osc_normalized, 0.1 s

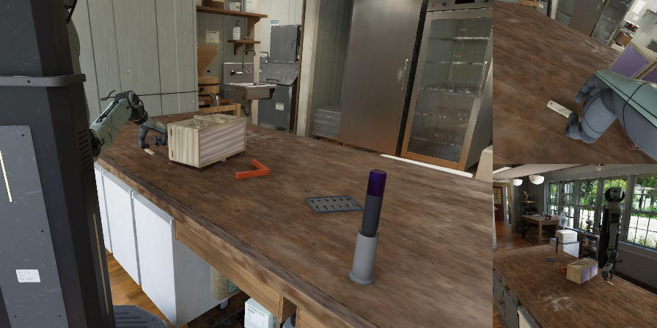R 586 -93 27, 20 16 -97, 63 -77 0, 15, tips 22 32 128, 23 80 131, 7 53 89, -13 49 80. Base. Camera -788 -436 425, 95 -4 -32, -4 -100 2

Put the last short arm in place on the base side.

[0.038, 0.032, -0.050, -0.001, 0.001, -0.028, 0.75, 0.000, 0.000, 0.000, 0.000, 0.000, 0.000, 0.000, 0.000, 0.000, 0.000, 0.000, 0.000, 0.000, 0.000, 0.000]
